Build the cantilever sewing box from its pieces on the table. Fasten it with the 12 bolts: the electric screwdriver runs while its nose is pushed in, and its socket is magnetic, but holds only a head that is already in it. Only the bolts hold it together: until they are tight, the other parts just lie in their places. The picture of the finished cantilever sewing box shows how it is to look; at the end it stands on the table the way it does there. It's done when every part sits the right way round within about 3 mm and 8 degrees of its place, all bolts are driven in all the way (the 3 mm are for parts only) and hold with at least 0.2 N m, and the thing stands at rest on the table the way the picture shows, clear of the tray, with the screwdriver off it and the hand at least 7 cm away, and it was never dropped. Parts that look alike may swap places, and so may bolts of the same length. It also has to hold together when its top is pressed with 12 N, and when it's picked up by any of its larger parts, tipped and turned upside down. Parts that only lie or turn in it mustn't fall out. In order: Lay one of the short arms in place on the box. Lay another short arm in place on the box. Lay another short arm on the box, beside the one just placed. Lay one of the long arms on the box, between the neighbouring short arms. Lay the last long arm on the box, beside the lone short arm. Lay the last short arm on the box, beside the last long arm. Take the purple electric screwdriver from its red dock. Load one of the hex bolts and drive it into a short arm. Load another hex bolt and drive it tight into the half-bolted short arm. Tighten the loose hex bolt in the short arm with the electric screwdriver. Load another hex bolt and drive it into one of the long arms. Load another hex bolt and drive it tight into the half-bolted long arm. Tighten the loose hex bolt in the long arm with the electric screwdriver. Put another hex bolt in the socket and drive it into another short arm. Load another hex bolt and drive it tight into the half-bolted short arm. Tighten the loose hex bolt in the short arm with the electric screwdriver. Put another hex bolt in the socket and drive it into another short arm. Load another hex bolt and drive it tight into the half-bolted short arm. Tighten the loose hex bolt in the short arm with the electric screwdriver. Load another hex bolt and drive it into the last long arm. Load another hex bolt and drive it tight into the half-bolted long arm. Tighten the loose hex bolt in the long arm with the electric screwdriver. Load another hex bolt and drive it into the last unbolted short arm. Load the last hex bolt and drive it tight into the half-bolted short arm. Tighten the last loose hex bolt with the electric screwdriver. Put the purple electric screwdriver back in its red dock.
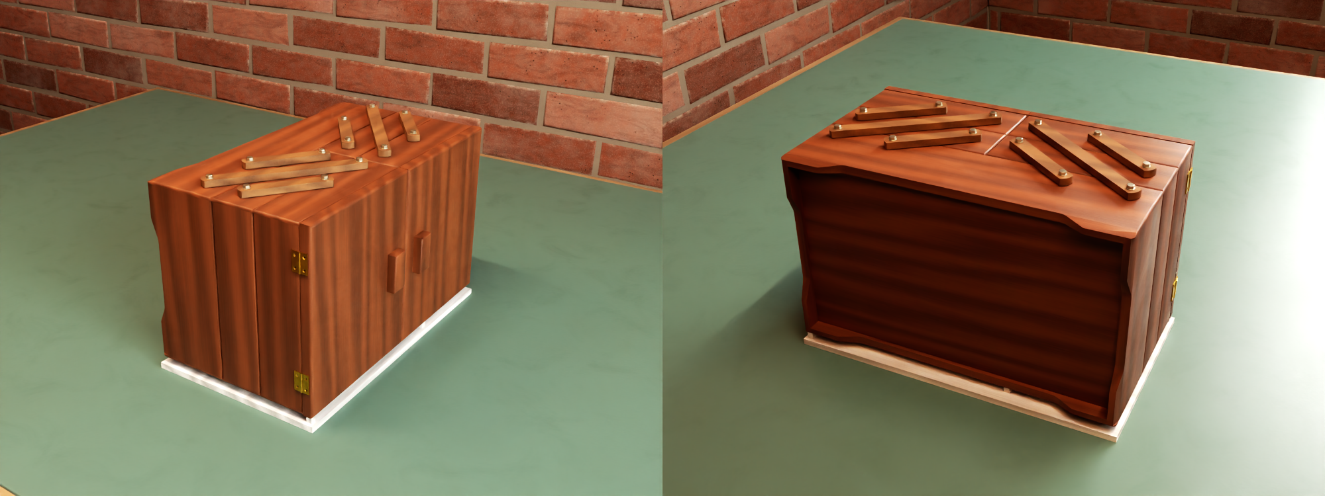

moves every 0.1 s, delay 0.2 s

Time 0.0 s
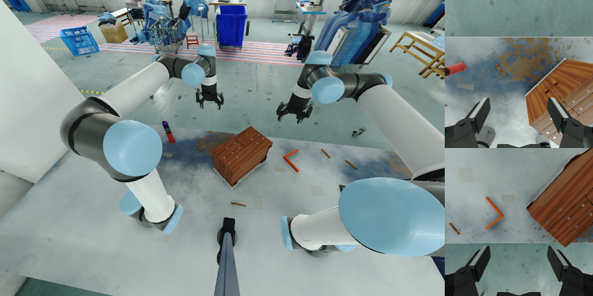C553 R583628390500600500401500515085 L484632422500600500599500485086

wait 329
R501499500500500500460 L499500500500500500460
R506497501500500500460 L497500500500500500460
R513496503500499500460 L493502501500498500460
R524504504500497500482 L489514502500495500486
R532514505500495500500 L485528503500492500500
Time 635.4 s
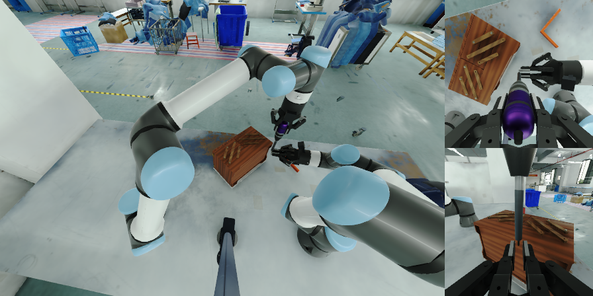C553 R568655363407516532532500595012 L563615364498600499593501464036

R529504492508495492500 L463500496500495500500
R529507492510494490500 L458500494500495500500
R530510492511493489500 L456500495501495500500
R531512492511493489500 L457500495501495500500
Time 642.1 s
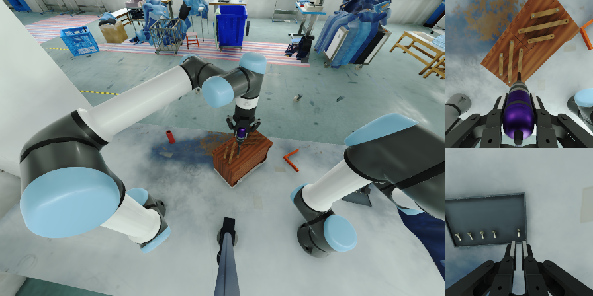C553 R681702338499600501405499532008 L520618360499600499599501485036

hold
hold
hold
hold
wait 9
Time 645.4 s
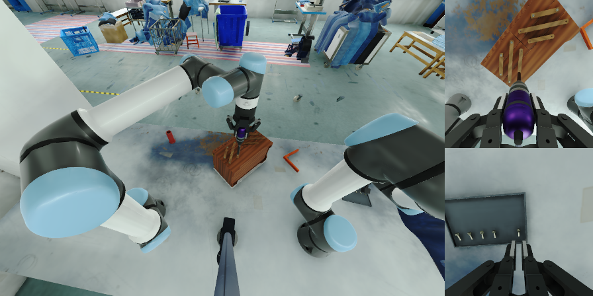C553 R681702338499600501405499532008 L520618360499600499599501485036

hold
hold
hold
hold
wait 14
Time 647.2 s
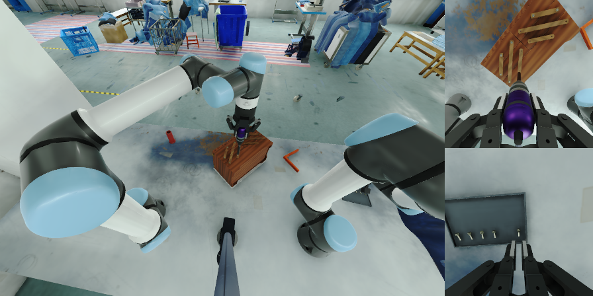C553 R681702338499600501405499532008 L520618360499600499599501485036

hold
hold
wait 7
R499501497500500500492 L500501500
R496503493 L501505501
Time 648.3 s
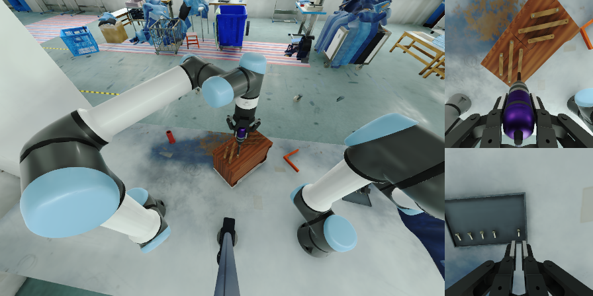C553 R681702338499600500405499532008 L520618360499600499599501485036

R495506491 L501508501
R496509493 L500507501500500499500
R496510496 L500504500
R498508498
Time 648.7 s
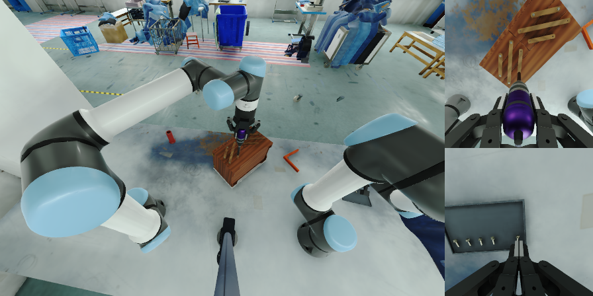C553 R679704336499600501405499532000 L521621361499600499599501485036

R500505499
R500503499
hold
hold
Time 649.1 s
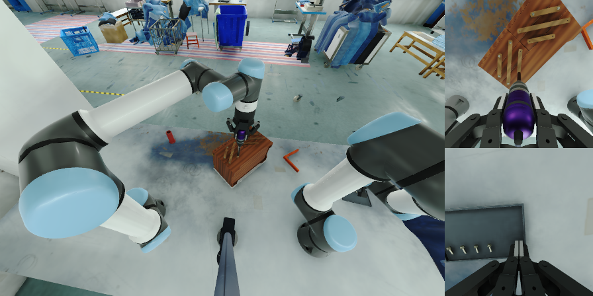C553 R679707335499600501405499532000 L521622361500600499599500485036

R502501500
R503501499
R504500499
R504500500
R503501500
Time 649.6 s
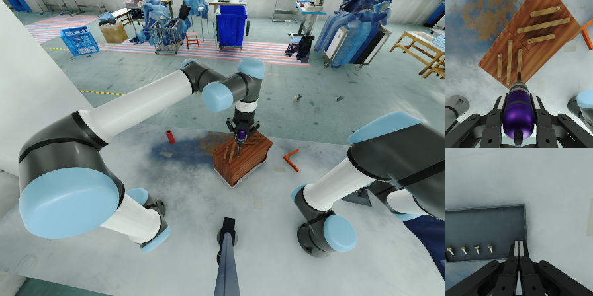C553 R679707334499600501405499532000 L521622361500600499599500485036

R503501499
R504500498
R504500498
R504500499
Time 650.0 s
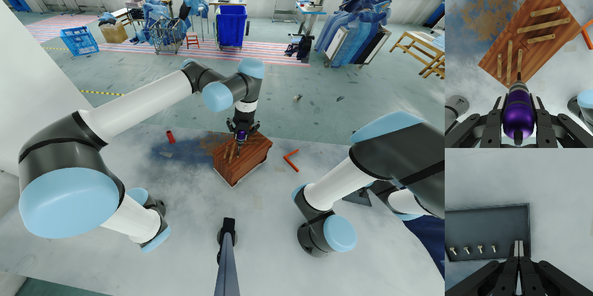C553 R681707334499600501405499532000 L521622361500600499599500485036

R505500500
R505500500
R504500499
R504501499
